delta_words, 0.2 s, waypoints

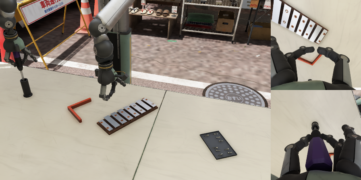R -589 603 1149, -8 98 16, 76 -5 65, 22, tips 0 -20 144, 23 77 145, 0 19 146, -23 78 145. L -110 649 912, 6 100 -2, -41 0 -91, 6, tips 0 12 129, 23 -102 129, 0 -11 131, -23 -101 131. Base. Camera 808, 0 56 83, 100 -1 0

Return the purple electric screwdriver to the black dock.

R right 1 down 23 tipaway 0 close 15t500523490i500500500m500465482 L right 0 open 1t500500500m500500500r500498499 B500500500
